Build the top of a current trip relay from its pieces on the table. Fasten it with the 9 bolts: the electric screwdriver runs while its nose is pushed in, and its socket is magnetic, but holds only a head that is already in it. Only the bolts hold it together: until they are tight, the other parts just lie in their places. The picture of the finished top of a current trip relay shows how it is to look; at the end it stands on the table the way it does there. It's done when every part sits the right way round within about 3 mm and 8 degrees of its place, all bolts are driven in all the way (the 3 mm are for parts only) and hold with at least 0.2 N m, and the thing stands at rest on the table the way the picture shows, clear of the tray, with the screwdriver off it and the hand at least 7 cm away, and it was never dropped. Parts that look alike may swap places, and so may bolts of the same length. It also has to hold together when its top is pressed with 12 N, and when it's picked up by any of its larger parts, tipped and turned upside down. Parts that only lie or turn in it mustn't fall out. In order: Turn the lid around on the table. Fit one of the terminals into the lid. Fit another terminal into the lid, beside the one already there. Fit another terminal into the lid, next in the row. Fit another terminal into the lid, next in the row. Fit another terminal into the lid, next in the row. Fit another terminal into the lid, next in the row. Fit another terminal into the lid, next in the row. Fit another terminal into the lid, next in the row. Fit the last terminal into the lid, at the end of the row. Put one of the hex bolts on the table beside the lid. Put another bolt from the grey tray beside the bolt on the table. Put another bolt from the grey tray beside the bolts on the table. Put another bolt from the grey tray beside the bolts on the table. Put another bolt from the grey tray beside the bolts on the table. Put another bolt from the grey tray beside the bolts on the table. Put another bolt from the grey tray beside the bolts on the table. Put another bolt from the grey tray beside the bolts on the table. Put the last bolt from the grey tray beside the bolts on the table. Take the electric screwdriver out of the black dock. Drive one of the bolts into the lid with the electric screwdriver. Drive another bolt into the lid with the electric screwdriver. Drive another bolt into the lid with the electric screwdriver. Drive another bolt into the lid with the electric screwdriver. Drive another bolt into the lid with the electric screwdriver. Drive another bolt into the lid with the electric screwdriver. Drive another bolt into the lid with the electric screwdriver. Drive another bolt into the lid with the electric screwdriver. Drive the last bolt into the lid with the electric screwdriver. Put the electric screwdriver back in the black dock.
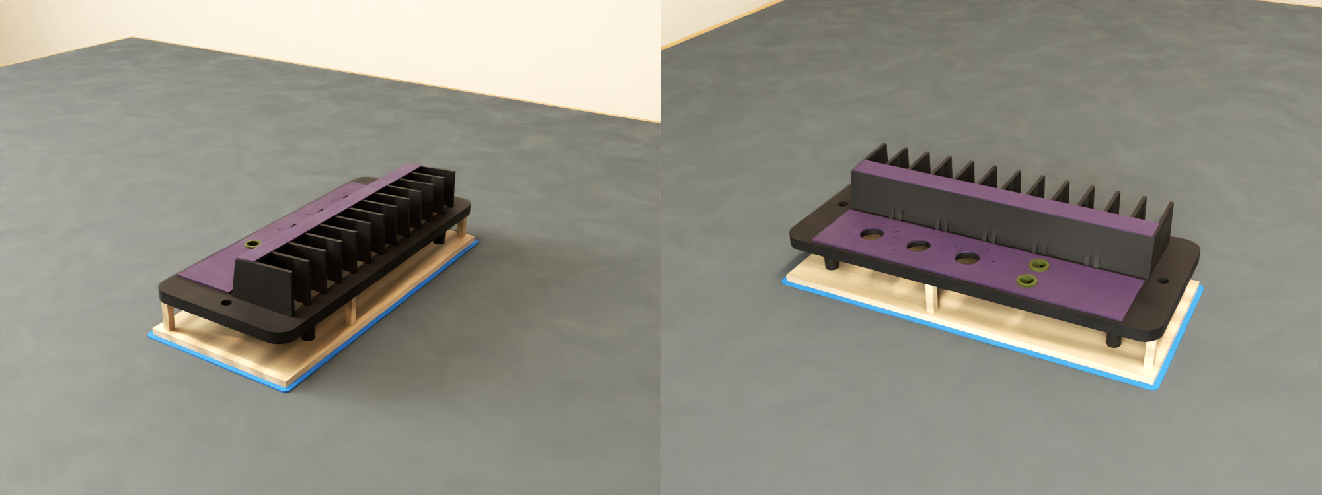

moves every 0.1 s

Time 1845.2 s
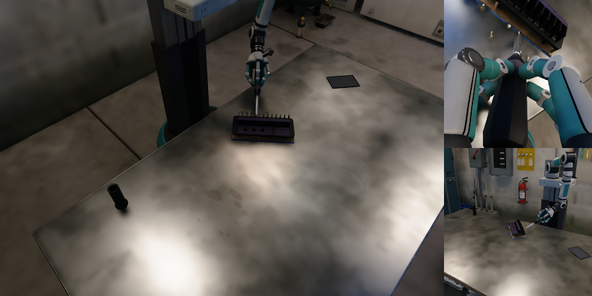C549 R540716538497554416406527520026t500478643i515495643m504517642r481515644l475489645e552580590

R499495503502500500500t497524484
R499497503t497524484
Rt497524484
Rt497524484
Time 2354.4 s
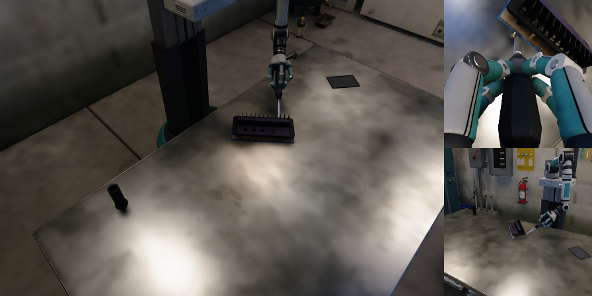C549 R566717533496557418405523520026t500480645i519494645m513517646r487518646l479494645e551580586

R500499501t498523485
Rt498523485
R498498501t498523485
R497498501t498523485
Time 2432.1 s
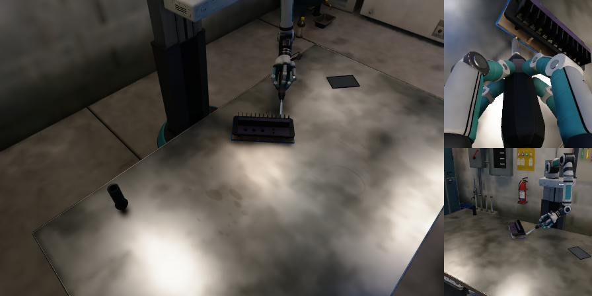C549 R570717532490553416407525527026t500480645i520494646m512518646r487518645l479494645e553584587

R498497499t497523485
R498496499t497523485
Rt497523485
Rt497523485
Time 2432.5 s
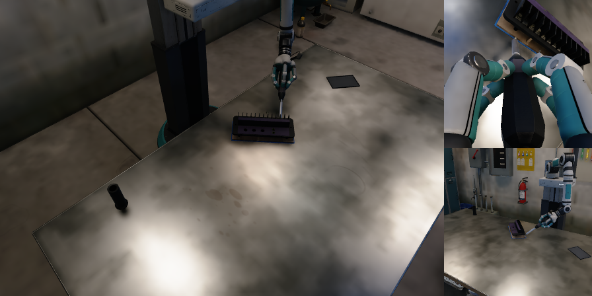C549 R569716532490553416407525527026t500480645i520494646m512518646r487518645l479494645e552583587

Rt497523485
Rt497523485
Rt497523485
Rt497523485
Rt497523485
Rt497523485
Rt497523485
Rt497523485
Rt497523485i468508477
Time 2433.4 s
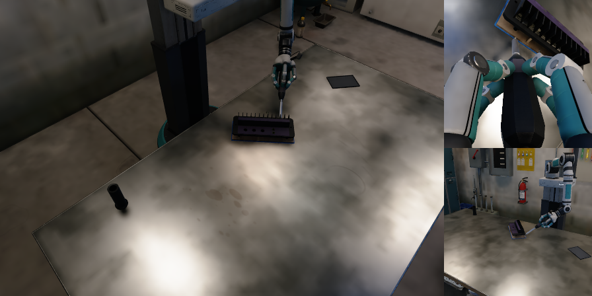C549 R569716532490553416407525527026t500480645i520494646m512518646r487518645l479494645e552583587

Rt497523485
Rt497523485
Rt497523485
Rt497523485
Rt497523485
Rt497523485
Rt497523485
Rt497523485l535519470
Rt497523485
Rt497523485
Rt497523485
Rt497523485
Rt497523485
Rt497523486
Rt497523485
Rt497523485
Rt497523485
Rt497523485
Rt497523485
Rt497523485
Rt497523485
Rt497523485
Rt497523485
Rt497523485
Rt497523485
Rt497523485
Rt497523485
Rt497523485
Rt497523485l535518470
Rt497523485
Rt497523485
Rt497523485
Rt497523485
Rt497523485
Rt497523485i468508476
Rt497523485
Rt497523485
Rt497523485
R499498499t497523485r525466465
R499497499t497523485
R498497499t497523485
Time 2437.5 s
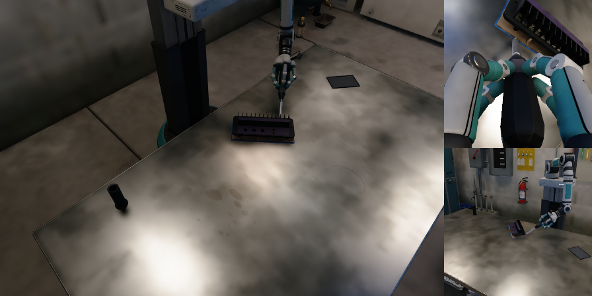C549 R570716532490553416407525527026t500480645i520494646m512518646r487518645l479494645e552583587

R498497499t497523485
Rt497523485
Rt497523485
Rt497523485l535519470
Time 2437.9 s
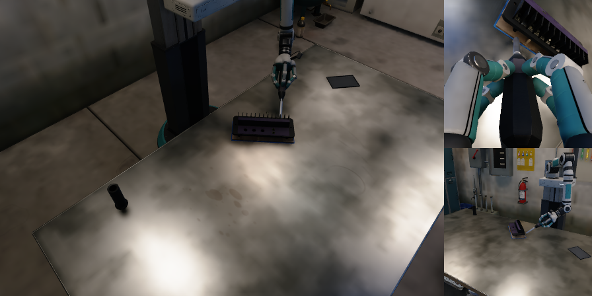C549 R569715531490553416407525527026t500480645i520495645m512518646r487518646l479494645e552583587

Rt497523485
Rt497523485
Rt497523485
Rt497523485
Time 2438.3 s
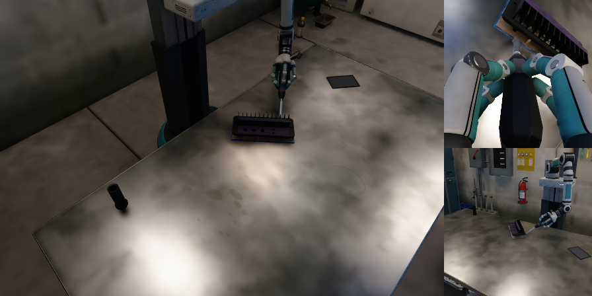C549 R569715532490553416407525527026t500480645i520495645m512518646r487518646l479494645e552583587

Rt497523485m469470464
Rt497523485
Rt497523485
Rt497523485
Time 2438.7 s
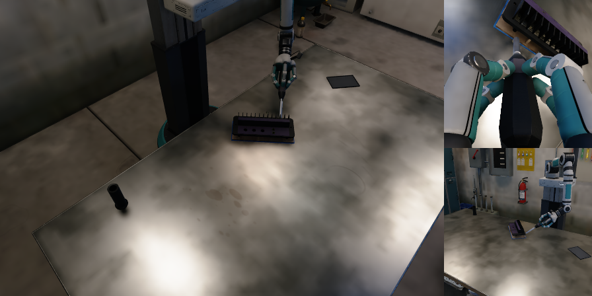C549 R569715532490553416407525527026t500480645i520494645m512518646r487518646l479494645e552583587

Rt497523485
Rt497523485
Rt497523485
Rt497523485
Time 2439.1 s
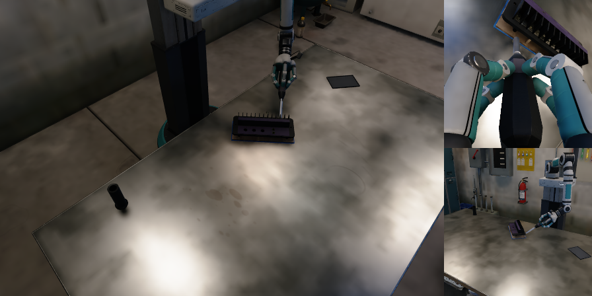C549 R569715532490552416407525527026t500480645i520494645m512518646r487518646l479494645e552583587

Rt497523485
Rt497523485
Rt497523485
Rt497523485
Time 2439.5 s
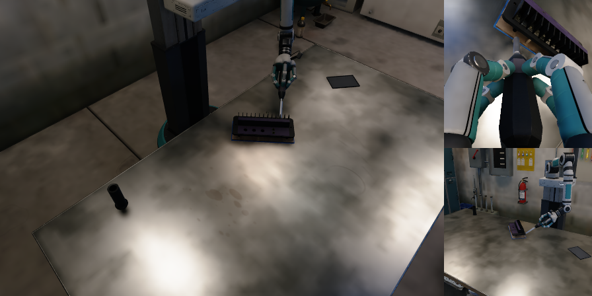C549 R569715532490552416407525527026t500480645i520494645m512518646r487518646l479494645e552583587

Rt497523485
Rt497523485
Rt497523485
Rt497523485
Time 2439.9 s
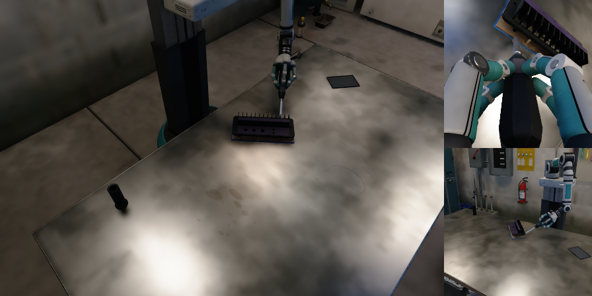C549 R570715531490552415407525527026t500480645i520494645m512518646r487518646l479494645e552583587

Rt497523485
Rt497523485
Rt497523485r526466464
Rt497523485
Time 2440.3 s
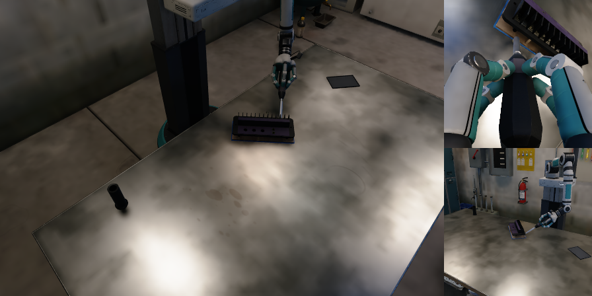C549 R570715531490552415407525527026t500480645i519494645m512518646r487518646l479494645e552583587

Rt497523485i468507477
Rt497523485
Rt497523485
Rt497523485
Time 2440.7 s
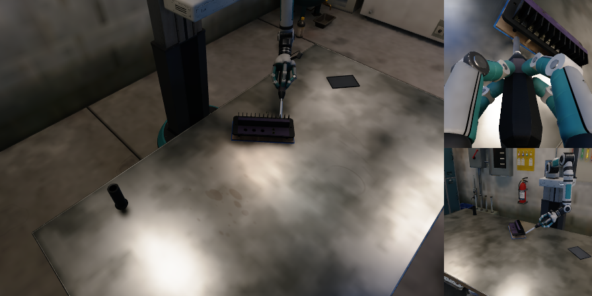C549 R569715531490552415407525527026t500480645i519494645m512518646r487518646l479494645e552583587

Rt497523485l536519469
Rt497523485
Rt497523485
Rt497523485l535519470
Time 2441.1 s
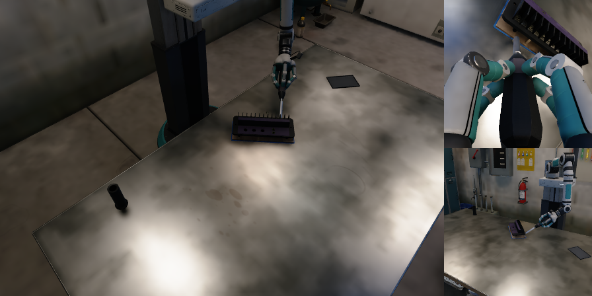C549 R569715531490552415407525527026t500480645i519494645m512518646r487518646l479494645e552583587

Rt497523485
Rt497523485
Rt497523485l536519469
Rt497523485
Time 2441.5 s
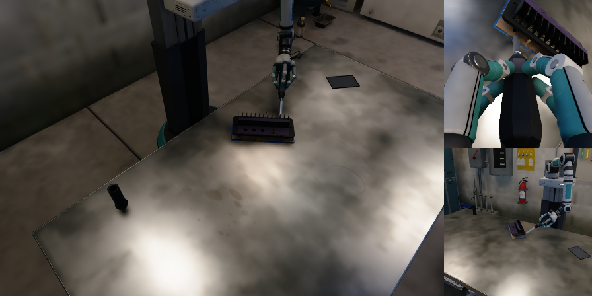C549 R569715531490552415407525527026t500480645i519494645m512518646r487518646l479494645e552583587

Rt497523485
Rt497523485
Rt497523485
Rt497523485
